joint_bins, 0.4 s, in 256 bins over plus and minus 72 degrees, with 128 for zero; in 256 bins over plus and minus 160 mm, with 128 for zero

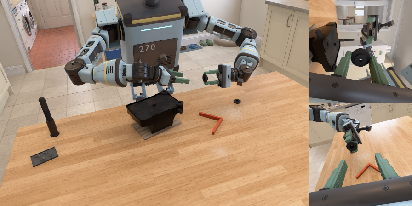R joints 90 39 -75 103 122 -37 -51, 480 14 1050, 0 94 -34, 100 0 0, 62. L joints 72 59 -75 98 -4 54 144, 447 149 1005, -1 -100 8, -23 8 97, 39. Torso joints 455. Base. Camera 1404 -366 1550, -82 21 -53, 29 95 -7

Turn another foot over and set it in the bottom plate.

128 128 128 128 128 128 128 145 126 107 131 118 142 127 135 68 128 128 128 128
